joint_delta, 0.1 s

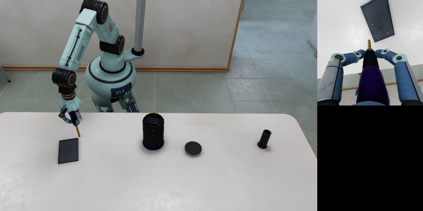R joints 48 25 92 8 56 111, 334 -387 167, -2 -1 -100, -96 -29 2, 22, tips 0 -20 146, 16 10 146, -15 9 146. Torso joints 205. Base. Camera 1341 -573 1109, -62 41 -66, 54 84 1

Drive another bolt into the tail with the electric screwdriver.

R527520498503482615503t500533479i462477465m537480468 B500500500
